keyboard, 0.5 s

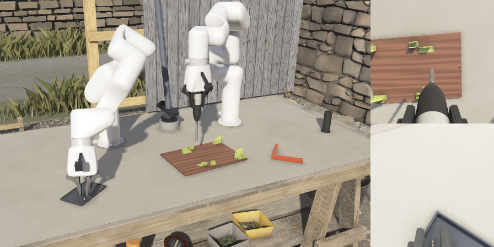R -350 719 1217, 6 90 -43, -99 1 -12, 16. L 51 485 1508, 0 100 0, -91 0 -42, 34. Camera 765, 0 36 93, 100 -1 0

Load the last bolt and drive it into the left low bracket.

R> f12 w1 i5 j1 x5 L> x14
